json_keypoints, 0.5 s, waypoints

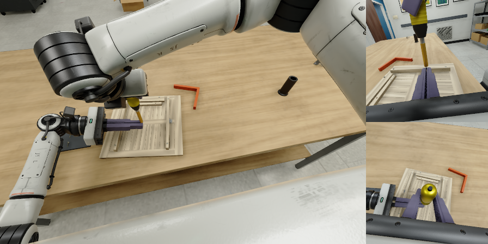R 482 65 225, 62 -5 -79, -8 -100 0, 32. L 479 77 80, 0 -96 -27, -100 0 0, 2. Base. Head -12 55. Camera 141 -15 540, 56 -12 -82, -21 -98 0
{"right": {"points": [407.9, 71.1, 319.7, 483.9, 91.1, 225.4, 479.5, 39.0, 225.3]}, "left": {"points": [479.0, 192.7, 111.5, 468.1, 77.0, 79.6, 489.7, 77.0, 79.5]}, "base": [0.0, 0.0, 0.000], "head": [-0.209, 0.959]}

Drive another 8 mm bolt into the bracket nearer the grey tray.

{"right": {"points": [409.7, 71.6, 320.3, 484.3, 75.3, 225.9, 482.6, 55.4, 225.8]}, "left": {"points": [478.9, 192.8, 112.0, 468.9, 77.0, 80.3, 488.9, 77.0, 80.3]}}
